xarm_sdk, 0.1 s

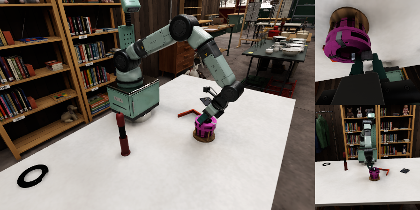R 441 31 132, -53 4 -85, -7 -100 0, 25. Camera 724 -660 628, -55 67 -50, 78 63 -3
arm.set_servo_cartesian([441.2, 31.3, 131.9, -179.9, 31.8, -3.9])
arm.set_gripper_position(230)

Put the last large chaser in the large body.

arm.set_servo_cartesian([441.2, 31.2, 127.1, -179.9, 31.8, -4.0])
arm.set_gripper_position(3)
